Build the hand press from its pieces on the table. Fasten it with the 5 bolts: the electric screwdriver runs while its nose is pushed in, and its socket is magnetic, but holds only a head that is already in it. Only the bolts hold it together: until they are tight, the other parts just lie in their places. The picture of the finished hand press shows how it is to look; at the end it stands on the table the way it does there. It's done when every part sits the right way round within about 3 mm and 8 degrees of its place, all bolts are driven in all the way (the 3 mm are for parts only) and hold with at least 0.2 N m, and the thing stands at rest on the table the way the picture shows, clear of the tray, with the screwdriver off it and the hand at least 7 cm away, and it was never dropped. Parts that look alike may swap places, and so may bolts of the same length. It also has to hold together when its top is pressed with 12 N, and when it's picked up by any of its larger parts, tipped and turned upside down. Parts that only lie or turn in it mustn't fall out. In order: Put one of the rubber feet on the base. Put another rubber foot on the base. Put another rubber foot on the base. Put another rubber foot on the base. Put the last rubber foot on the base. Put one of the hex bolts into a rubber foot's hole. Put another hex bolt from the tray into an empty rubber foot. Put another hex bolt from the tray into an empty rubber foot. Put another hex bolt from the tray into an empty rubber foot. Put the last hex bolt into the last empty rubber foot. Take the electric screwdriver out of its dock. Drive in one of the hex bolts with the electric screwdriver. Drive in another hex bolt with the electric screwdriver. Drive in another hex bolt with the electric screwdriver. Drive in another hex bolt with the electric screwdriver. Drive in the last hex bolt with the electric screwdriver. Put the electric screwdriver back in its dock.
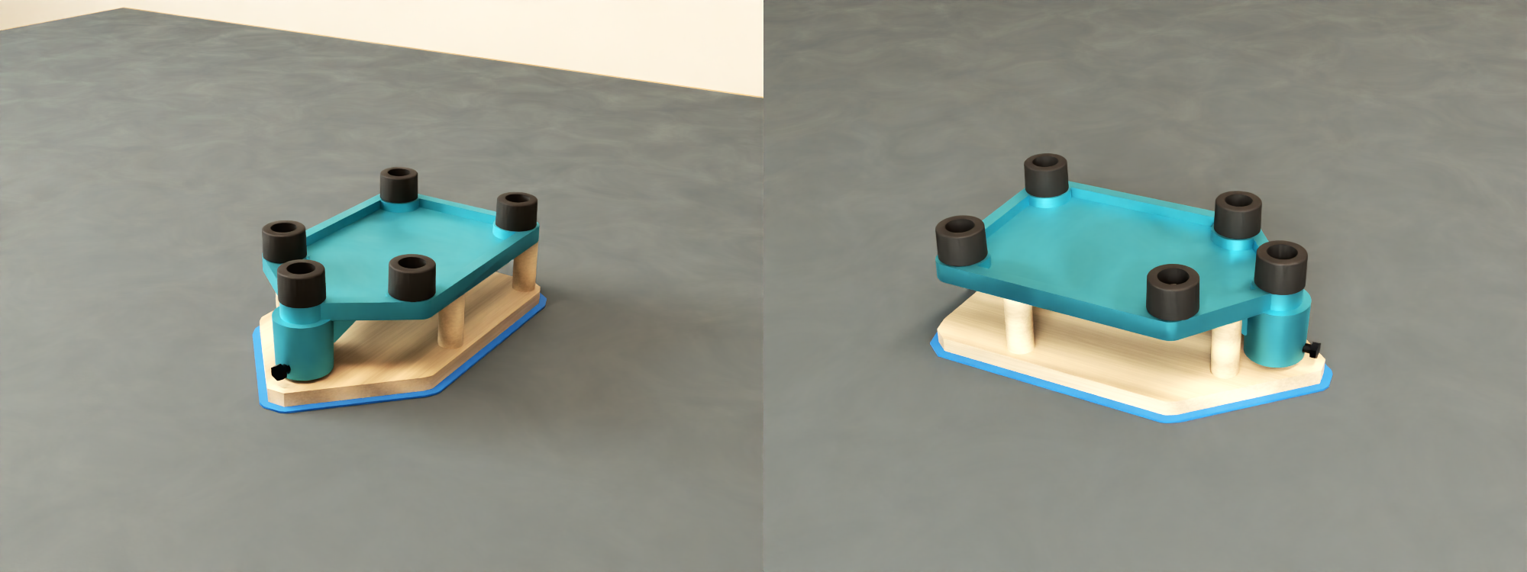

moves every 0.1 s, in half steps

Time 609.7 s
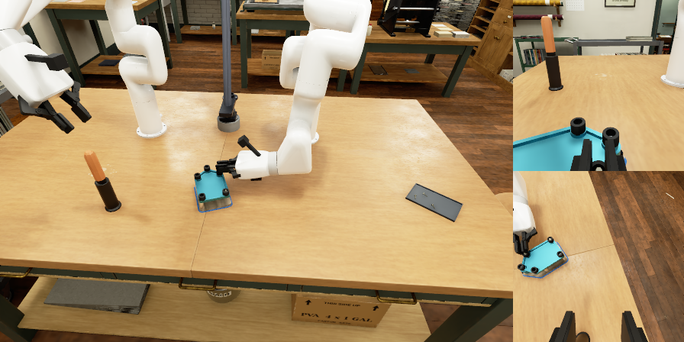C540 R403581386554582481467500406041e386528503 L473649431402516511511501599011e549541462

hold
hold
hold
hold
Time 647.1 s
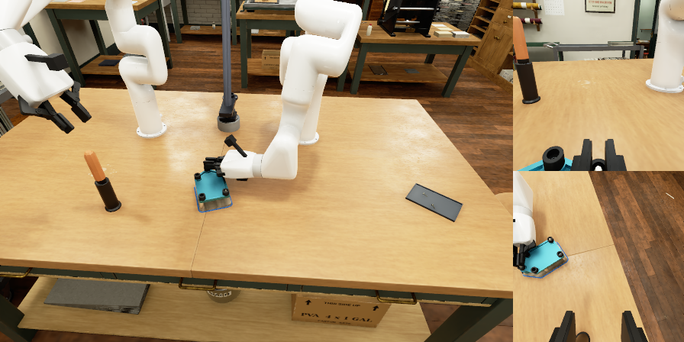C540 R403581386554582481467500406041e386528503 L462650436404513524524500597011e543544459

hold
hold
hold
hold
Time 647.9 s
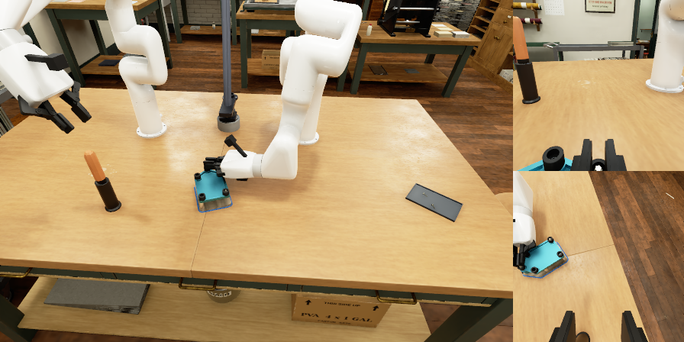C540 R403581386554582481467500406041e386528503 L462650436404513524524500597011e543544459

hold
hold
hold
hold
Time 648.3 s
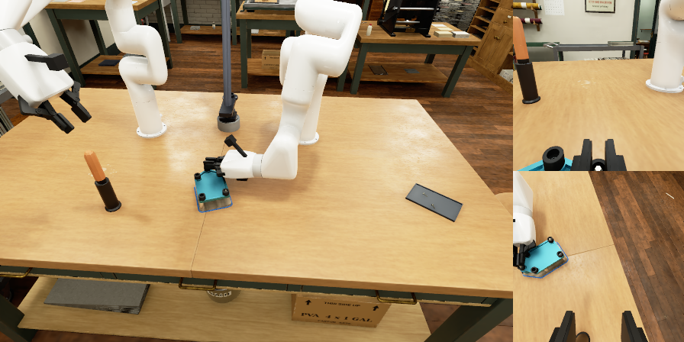C540 R403581386554582481467500406041e386528503 L462650436404513524524500597011e543544459

hold
hold
hold
hold
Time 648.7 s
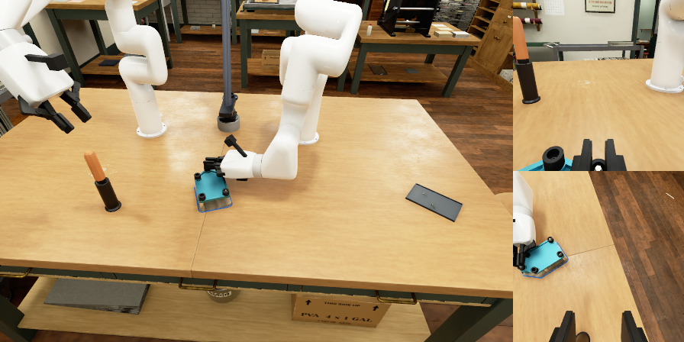C540 R403581386554582481467500406041e386528503 L462650436404513524524500597011e543544459

hold
hold
L500498500498500498500
L502492498499500496500
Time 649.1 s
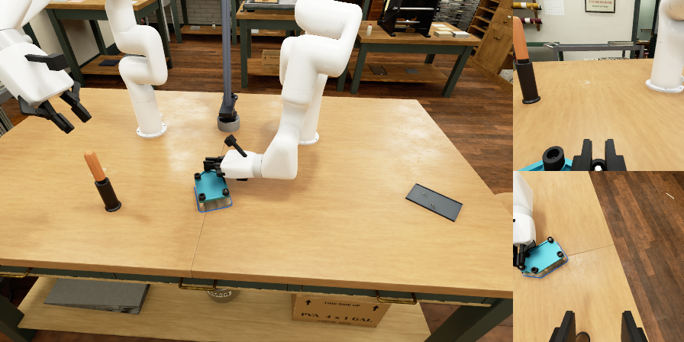C540 R403581386554582481467500406041e386528503 L462650436404514524524500597011e543544459

L511480496497500490500
L526470490495500479500
L545464482491500466500
L564462475487502452500
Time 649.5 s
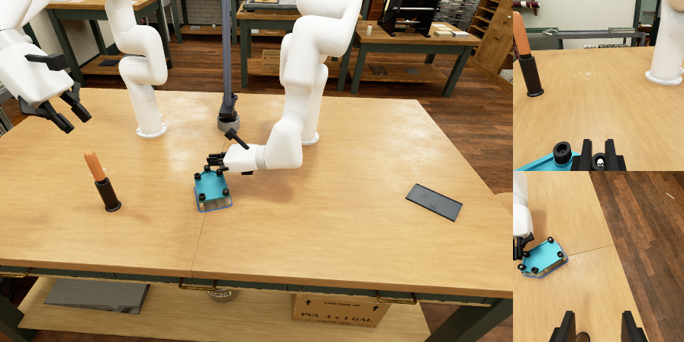C540 R403581386554582481467500406041e386528503 L467644434407528523524500597011e545536471

L581464469486502441500
L592472465483500435500
L600484464483500435500
L603486460485498437500
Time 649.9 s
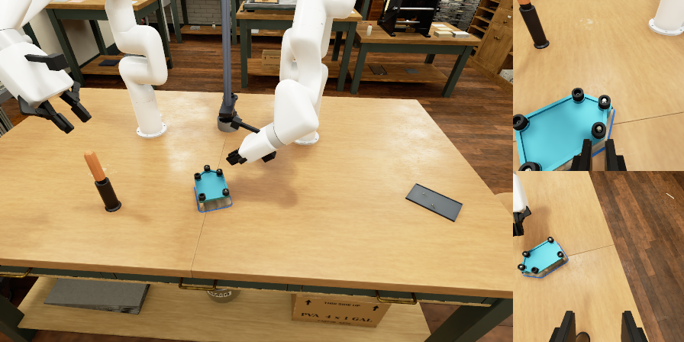C540 R403581386554582481467500406041e386528503 L483638428424562519524501597011e549528494

L607490459487494439500
L607494461488486442500
L608498463492476444500
L606500469495464451500
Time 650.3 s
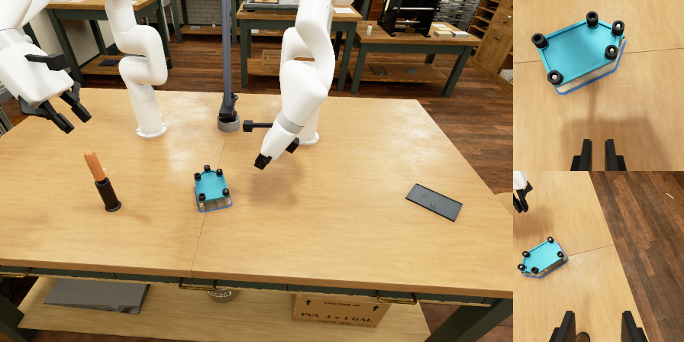C540 R403581386554582481467500406041e386528503 L505636420454589508517500599011e551527505

L610500470498450455500
L609504476504438460500
L608504477507426467500
L604506481508420473500
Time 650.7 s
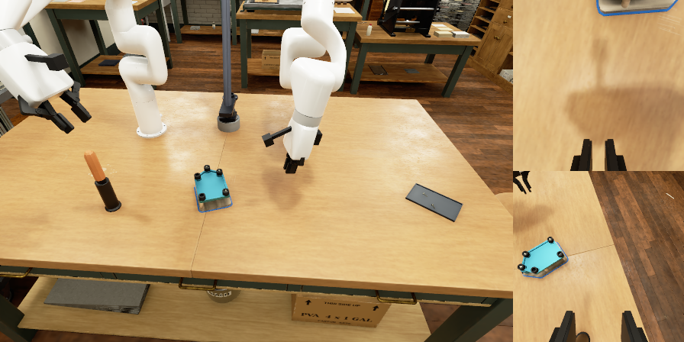C540 R403581386554582481467500406041e386528503 L530636414484599496472500596011e550527509

L602508483509416479500
L597508484510414485500
L591506489507416491500
L590508491507412495500
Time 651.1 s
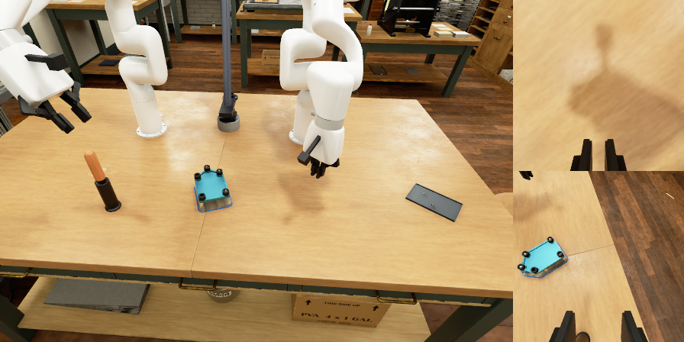C540 R403581386554582481467500406041e386528503 L550638410497600497422500563011e550527506

L586508490505412497500
L584508490502412498500
L578508491500416498500
L579510495500412498500
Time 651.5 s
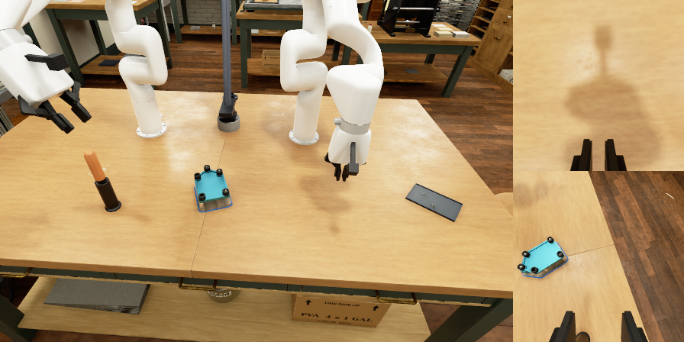C540 R403581386554582481467500406041e386528503 L565639409499600498401500514011e552527501

L578508495500412500500
L575510497500414500500
L573512497500416500500
L571510496500416500500
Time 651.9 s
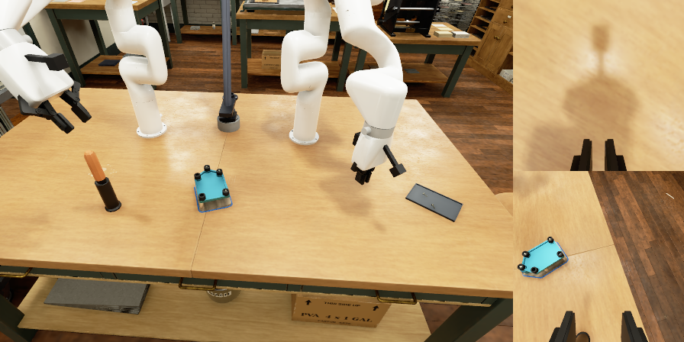C540 R403581386554582481467500406041e386528503 L581641408501600498412500452011e555528496

L575510497500412500500
L575512499500412498500
L569512498500416498500
L569512498500414500500
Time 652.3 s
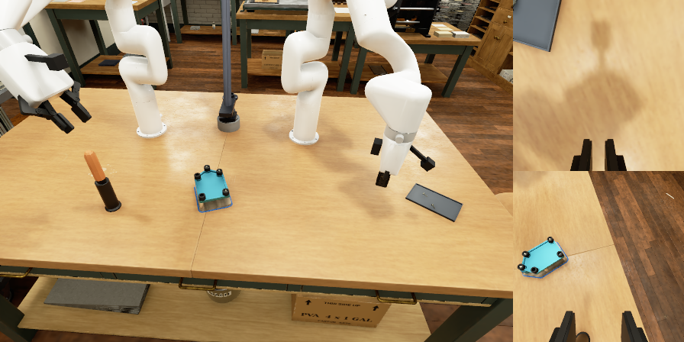C540 R403581386554582481467500406041e386528503 L598644408502600499464500407011e560529490

L567512498500414500500
L567514500500414500500
L567512500500416498500
L568514502500414500500
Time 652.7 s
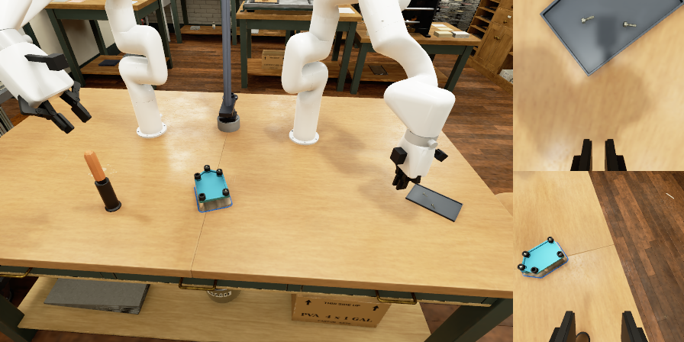C540 R403581386554582481467500406041e386528503 L611646407502600500517500402011e565531484

L565516499500412500500
L564518501500414500500e530516474
L564520501500414498500
L564522501500414498500
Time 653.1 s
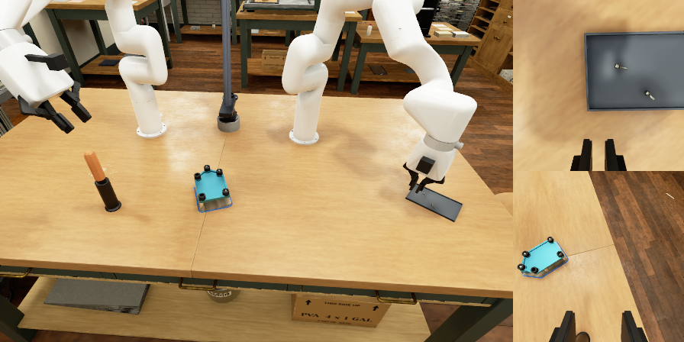C540 R403581386554582481467500406041e386528503 L626650408501600502577500436011e571534479

L561526499498414500500
L558530502498418500500
L552532504500430500500
L536530499500446500500
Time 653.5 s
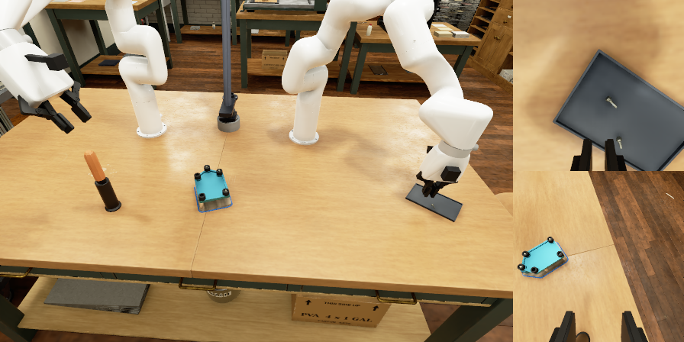C540 R403581386554582481467500406041e386528503 L638656408500600502599500489011e576539471

L526526500500462498500
L514518500500478498500
L506514499500490500500
hold
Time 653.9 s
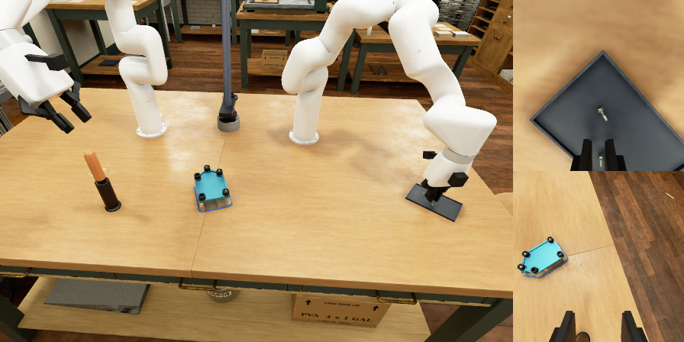C540 R403581386554582481467500406041e386528503 L641660408500600502600500508011e578542468

hold
L498500500500500500500
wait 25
L500504500
L500508500
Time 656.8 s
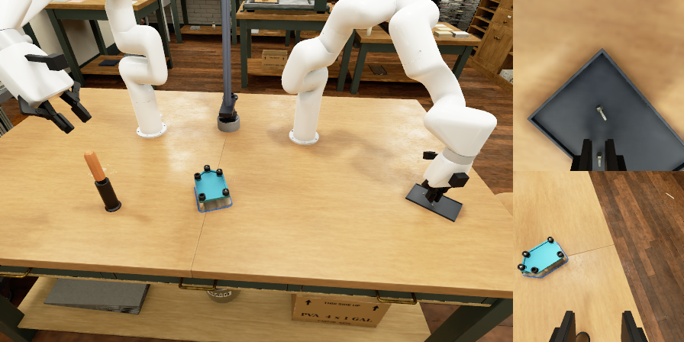C540 R403581386554582481467500406041e386528503 L642661408500600502600500509011e578542468

L500510500500498500500
L502510500
L502510500
L500508500
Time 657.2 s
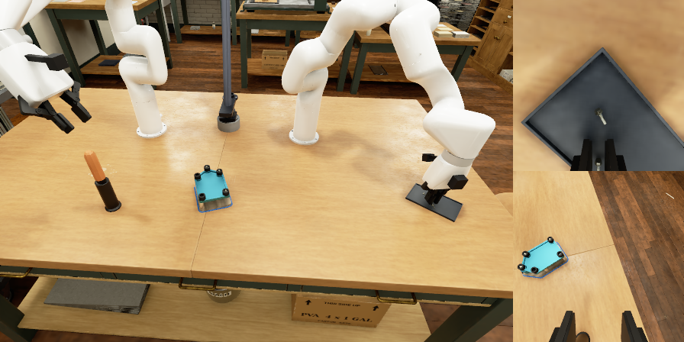C540 R403581386554582481467500406041e386528503 L642663408500600502600500510011e579543467

L500504498
L500504500
hold
L500504500
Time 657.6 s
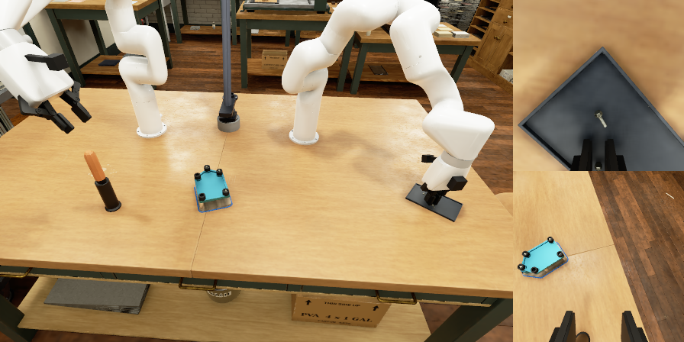C540 R403581386554582481467500406041e386528503 L642664408500600502600500510011e579543466

L500504500
hold
L500502500
L500504500
L500506500
L500500500
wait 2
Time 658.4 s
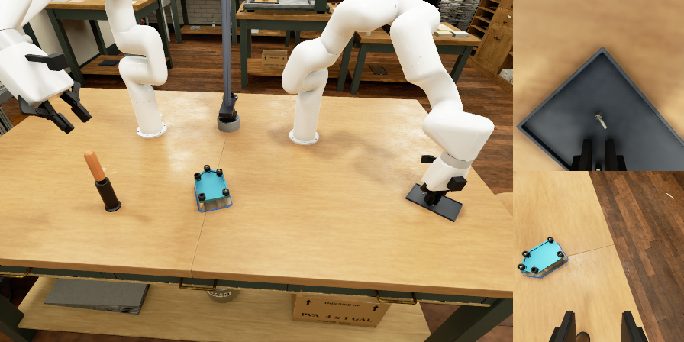C540 R403581386554582481467500406041e386528503 L642664408500600502600500510011e579543466

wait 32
L500500500500500500494
L500500500500500500494
L500500500500500500495
hold
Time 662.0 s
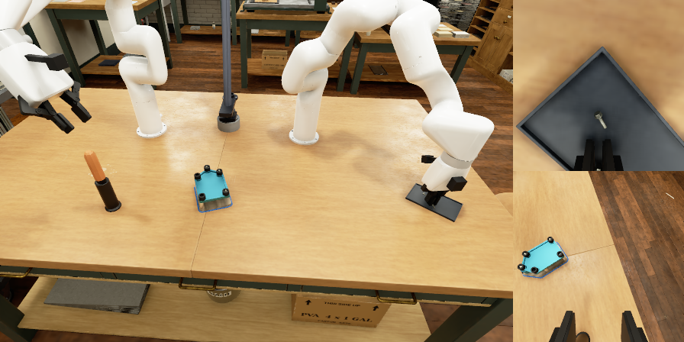C540 R403581386554582481467500406041e386528503 L642664408500600502600500510006e579543466

hold
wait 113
L498498500500502500500
L496492501500504500500
L490484501500514500500
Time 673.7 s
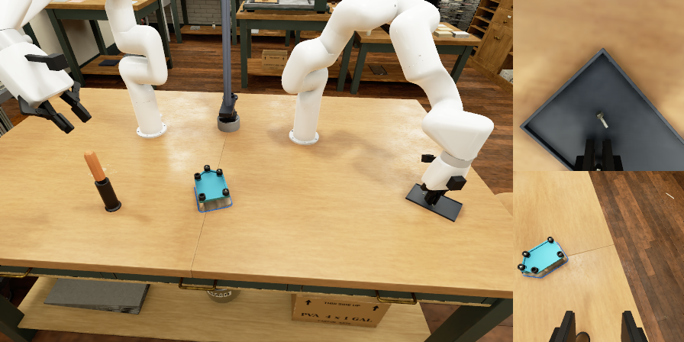C540 R403581386554582481467500406041e386528503 L642663408500600502600500507006e579543467

L478474499500528500500
L464466499500544500500
L450458499500562500500
L441460503500574500500
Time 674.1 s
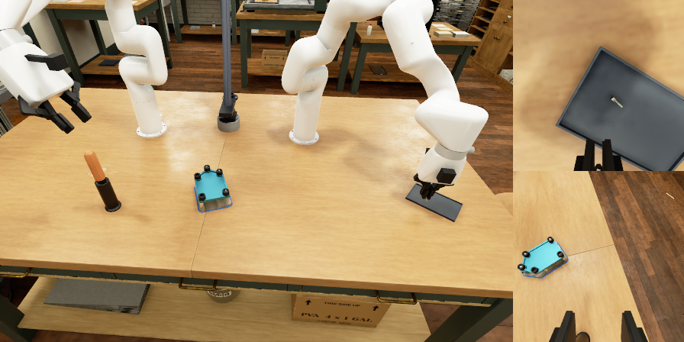C540 R403581386554582481467500406041e386528503 L633656408501600502596500471006e575538472

L433464502500582500500
L433470502502584500500
L427472501502588500500
L429476504500586500500
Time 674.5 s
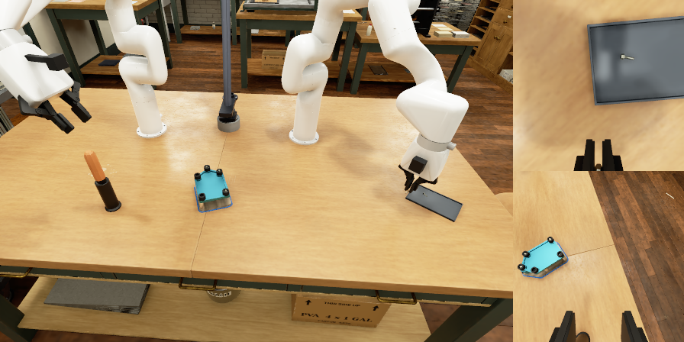C540 R403581386554582481467500406041e386528503 L619650408502600501562500421006e568533480

L429480504500584500500
L425480499500588500500
L423482499502588500500
L427482501500584500500
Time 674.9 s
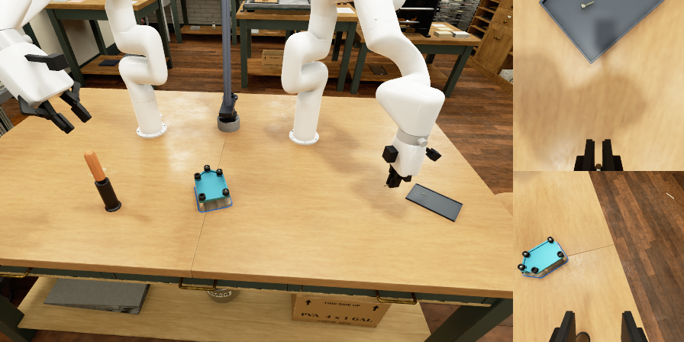C540 R403581386554582481467500406041e386528503 L606646408503600500512500401006e562530488

L423484501500586502500
L425484501500586502500
L423484501502586500500
L419486500500588500500
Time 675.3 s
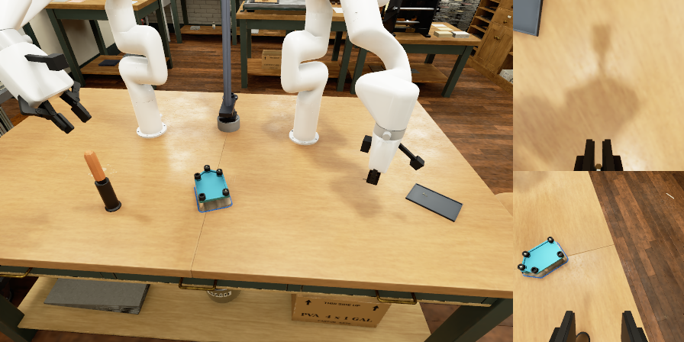C540 R403581386554582481467500406041e386528503 L589642409502600499451500413006e557528495

L425488501498584498500
L425488501498584498500
L421486499496588497500
L423488501494586499500
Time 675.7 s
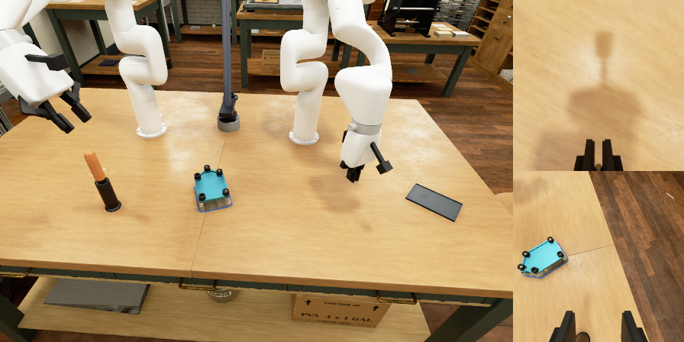C540 R403581386554582481467500406041e386528503 L572640409502600495406500465006e553527501

L419490500492586499500
L419490498490586501500
L417490498488586502500
L419488498485584504500
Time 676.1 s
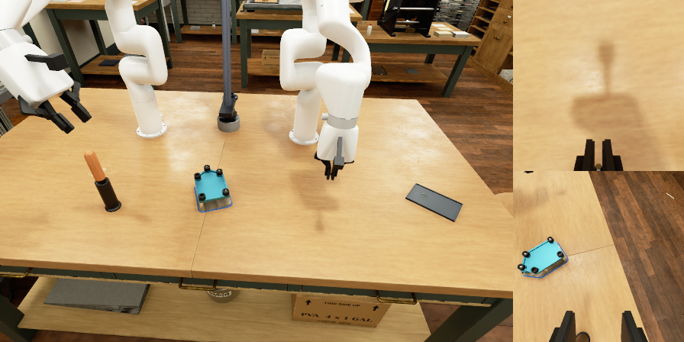C540 R403581386554582481467500406041e386528503 L554637408497599488403500526006e551527507

L417488498485584506500
L416488496484584510500
L415490498486582514500
L410490497485584518500
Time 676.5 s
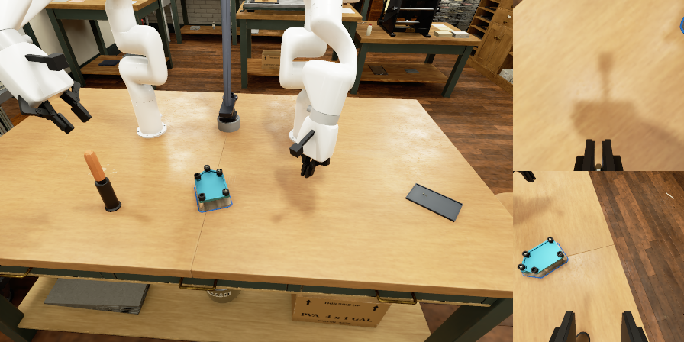C540 R403581386554582481467500406041e386528503 L537635408481597484435500576006e552527510

L408490495487582522500
L406492494488580527500
L404494492491578531500
L396494493493574537500
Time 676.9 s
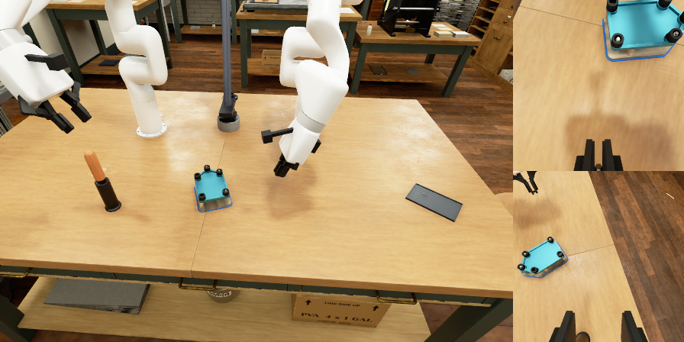C540 R403581386554582481467500406041e386528503 L519634407459591492481500598006e554527503

L394494493498564542500
L392494492504550545500
L388498490507536550500
L389502486510522554500
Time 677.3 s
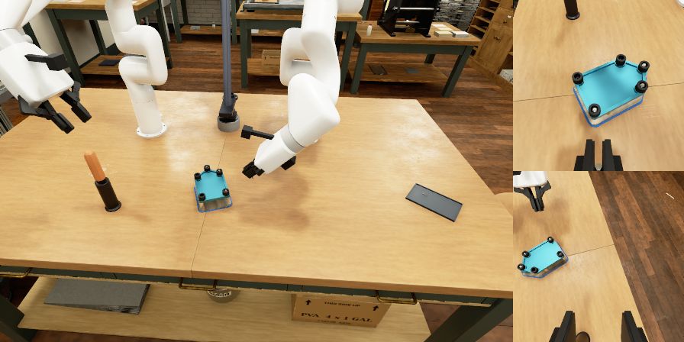C540 R403581386554582481467500406041e386528503 L496633406434574513519500598006e549530486

L393508484512512556500e482536400
L395514483514504559500
L403522486514500555500
L413528487513498550500
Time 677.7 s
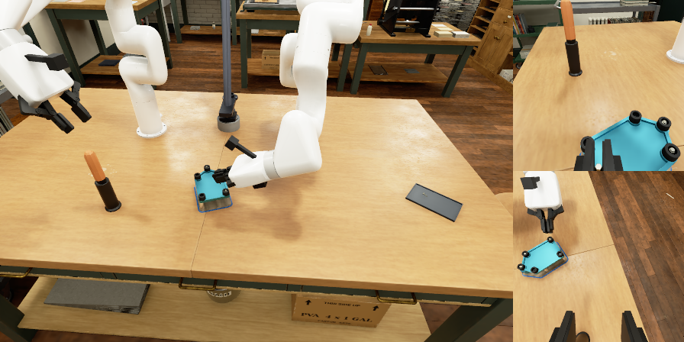C540 R403581386554582481467500406041e386528503 L473636402411539523525500597006e545538467

L430534492510498542500
L450536495508498531500
L468532497505498519500
L482526497504498511500
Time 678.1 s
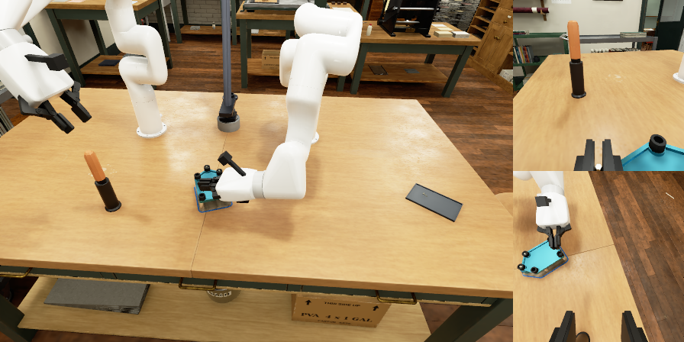C540 R403581386554582481467500406041e386528503 L463642402405521524525501597006e543548453

L492516499
L496510499
hold
hold
hold
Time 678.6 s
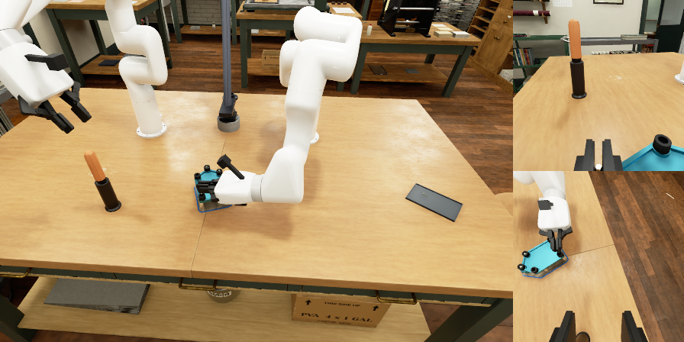C540 R403581386554582481467500406041e386528503 L462645402405519524524500597006e542551451

hold
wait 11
L500504500
L500508500
L500512500
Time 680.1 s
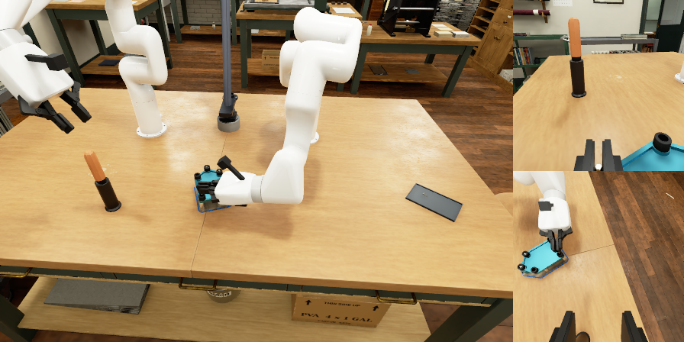C540 R403581386554582481467500406041e386528503 L462646402405519524524500597006e542551451

L498514500
L500514500
L500510500
L500504500
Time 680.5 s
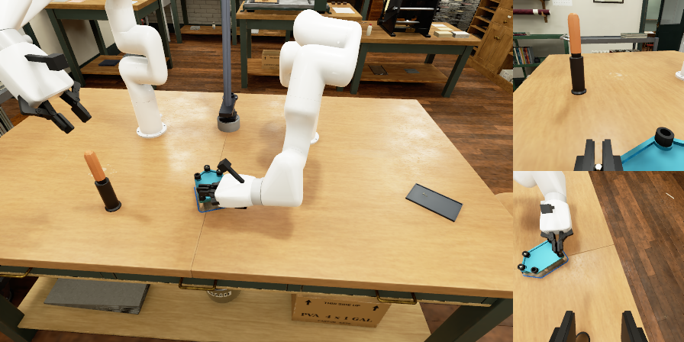C540 R403581386554582481467500406041e386528503 L462648402405519524524500597006e542553450

hold
hold
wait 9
L500502500
L500504500
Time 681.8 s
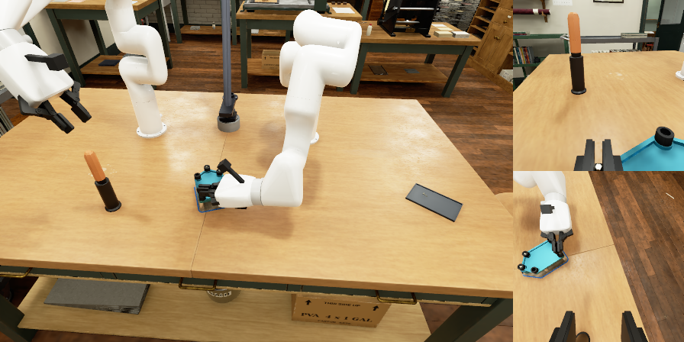C540 R403581386554582481467500406041e386528503 L462648402405519524524500597006e542553450

L502506500
L502506500
hold
L500502500
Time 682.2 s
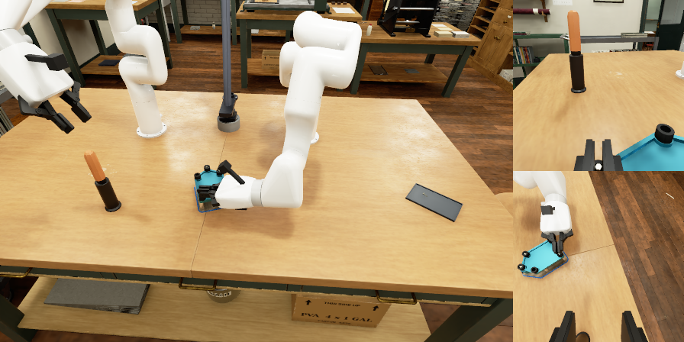C540 R403581386554582481467500406041e386528503 L462649402405519524524500597006e542553449

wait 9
L500500500500500500505
hold
hold
hold
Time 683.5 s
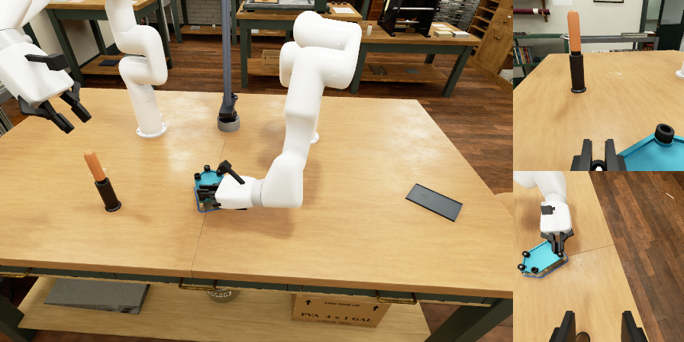C540 R403581386554582481467500406041e386528503 L462649402405519524524500597011e542553449

hold
hold
hold
hold
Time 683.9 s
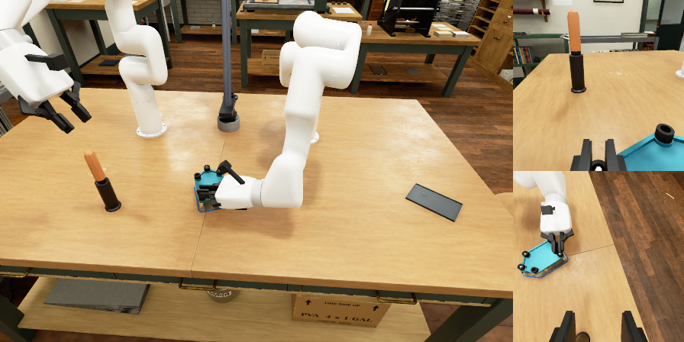C540 R403581386554582481467500406041e386528503 L462649402405519524524500597011e542553449

hold
hold
hold
hold
